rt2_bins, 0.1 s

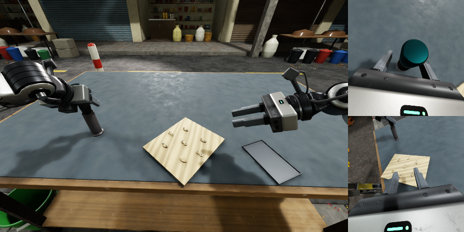R 440 -166 148, 23 86 -46, 97 -26 0, 41. L 513 345 133, 68 17 -71, 25 -97 1, 70. Base. Camera 127 4 387, 79 4 -61, 5 -100 0

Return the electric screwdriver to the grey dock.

0 128 128 128 128 128 128 161 127 127 128 128 128 128 92 128 128 128
